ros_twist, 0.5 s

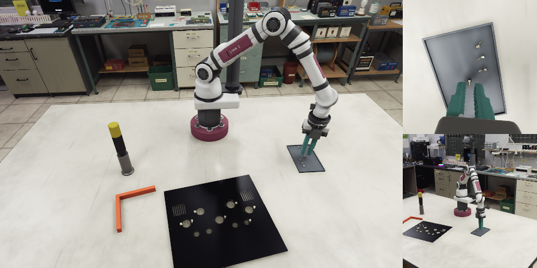R 200 362 34, -5 -2 -100, -29 -96 3, 11. Camera 883 -28 675, -78 -1 -62, 2 100 -3

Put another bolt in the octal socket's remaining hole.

twist: {linear: {x: 0.033, y: -0.011, z: 0.021}, angular: {x: 0.25, y: 1.18, z: -0.06}}
gripper: {position: 0.018}
